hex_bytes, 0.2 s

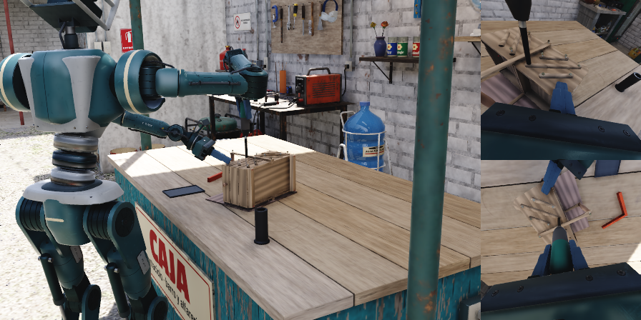R 9 279 1810, 14 99 9, -57 1 82, 32. L -61 431 1747, 86 47 -19, -22 1 -98, 0. Base. Camera 599, -1 24 97, 100 3 0

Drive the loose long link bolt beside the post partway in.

7F18007B0800800800FFF800800800800800800FFF800800800
